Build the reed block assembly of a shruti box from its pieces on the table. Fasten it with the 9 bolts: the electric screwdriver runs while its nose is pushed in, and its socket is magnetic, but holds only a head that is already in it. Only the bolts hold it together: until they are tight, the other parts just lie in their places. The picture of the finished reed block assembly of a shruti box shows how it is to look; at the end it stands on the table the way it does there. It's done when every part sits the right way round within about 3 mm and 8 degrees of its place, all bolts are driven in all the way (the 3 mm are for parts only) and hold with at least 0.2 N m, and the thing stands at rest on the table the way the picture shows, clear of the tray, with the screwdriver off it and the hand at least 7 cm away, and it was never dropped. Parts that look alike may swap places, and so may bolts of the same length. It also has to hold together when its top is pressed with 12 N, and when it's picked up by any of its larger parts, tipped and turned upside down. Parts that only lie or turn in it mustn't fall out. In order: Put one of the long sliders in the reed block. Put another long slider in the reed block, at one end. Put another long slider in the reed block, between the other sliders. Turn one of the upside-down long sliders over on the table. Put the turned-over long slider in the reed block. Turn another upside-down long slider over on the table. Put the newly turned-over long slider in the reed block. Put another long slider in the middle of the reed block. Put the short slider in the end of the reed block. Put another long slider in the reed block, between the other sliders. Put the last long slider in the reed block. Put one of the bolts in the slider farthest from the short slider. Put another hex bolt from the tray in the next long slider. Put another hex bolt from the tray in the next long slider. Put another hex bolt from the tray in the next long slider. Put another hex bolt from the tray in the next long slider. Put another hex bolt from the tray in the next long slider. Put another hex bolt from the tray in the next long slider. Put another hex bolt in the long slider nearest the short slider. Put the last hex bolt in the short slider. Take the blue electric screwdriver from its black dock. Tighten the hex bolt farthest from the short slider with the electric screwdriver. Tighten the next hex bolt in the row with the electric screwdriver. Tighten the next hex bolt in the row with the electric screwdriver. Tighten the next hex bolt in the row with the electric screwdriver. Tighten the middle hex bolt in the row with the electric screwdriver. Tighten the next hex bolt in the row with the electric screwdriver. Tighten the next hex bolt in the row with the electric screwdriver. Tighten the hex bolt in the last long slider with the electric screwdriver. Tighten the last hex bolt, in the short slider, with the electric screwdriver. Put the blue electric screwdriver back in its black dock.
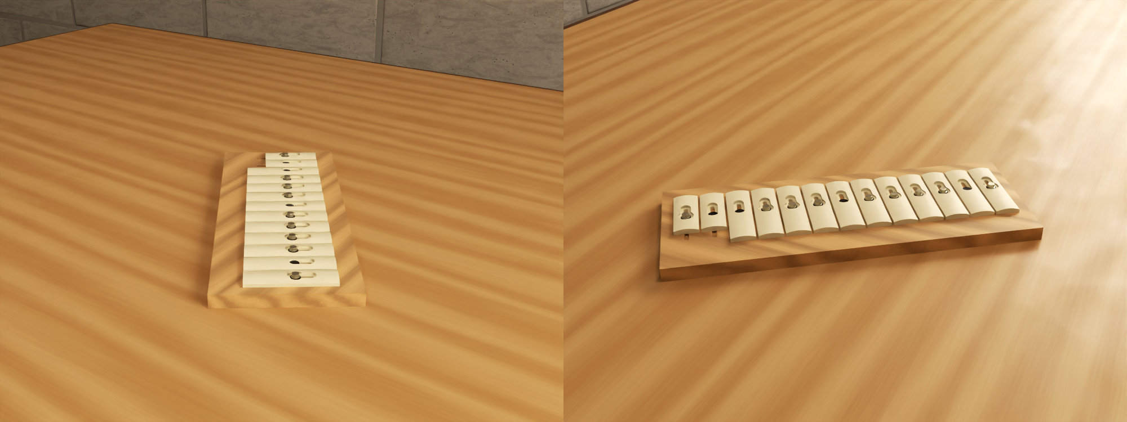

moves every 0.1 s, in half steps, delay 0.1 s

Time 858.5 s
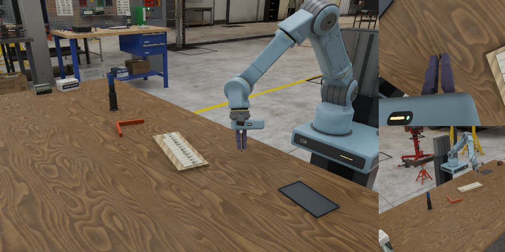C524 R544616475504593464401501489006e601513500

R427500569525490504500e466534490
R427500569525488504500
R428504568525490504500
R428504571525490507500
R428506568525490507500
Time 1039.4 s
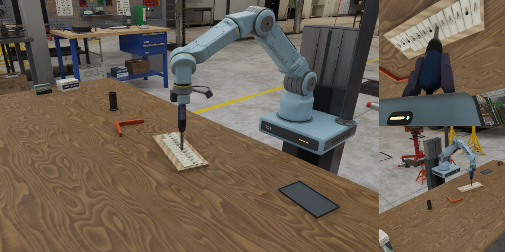C524 R496601500499600500521500402028e563519536

hold
hold
hold
R501508502
hold
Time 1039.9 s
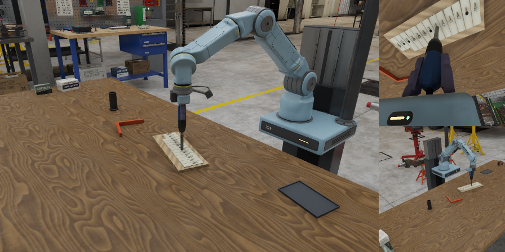C524 R496601500499600500521500402028e563519536

R500508500
hold
hold
hold
hold
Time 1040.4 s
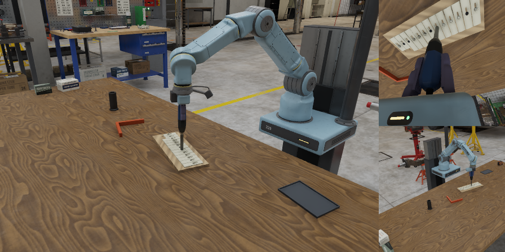C524 R496601500499600500522500402028e563519536

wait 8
R500504500
R500502500
R500498500
R498496501
R498496504496500498500
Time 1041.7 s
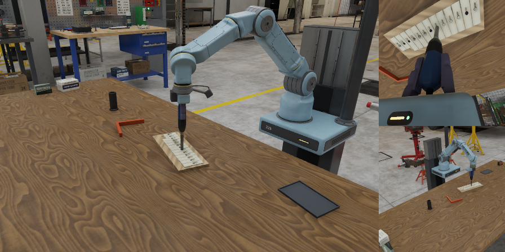C524 R496600500500600500521500402028e563519536

R496496508492500496500
R496496511491500494500
R494496512491500494500
R495496514489500496500
R495496514489500496500
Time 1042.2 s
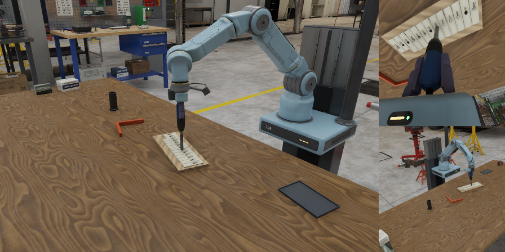C524 R495600502504600492521492403028e561519540

R495496514489500496500
R493496515489502496500
R493498515488502494500
R493498515491500494500
R495500514491500494500
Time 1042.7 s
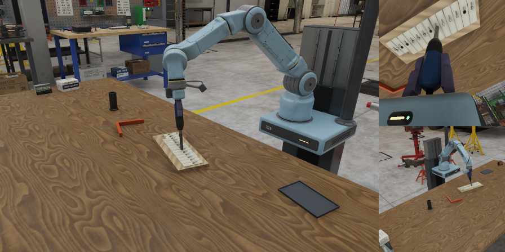C524 R493600506509598481520480404028e557518547

R493500515489500496500
R493500515488500494500
R493500515488500494500
R495500514489500496500
R495502514489500496500
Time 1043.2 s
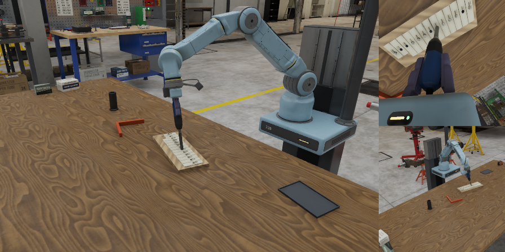C524 R491600510514595471519469407028e554519553

R495502514488500494500
R493502515488500494500
R494502512489500496500
R494502512489500496500
R496502511491500494500
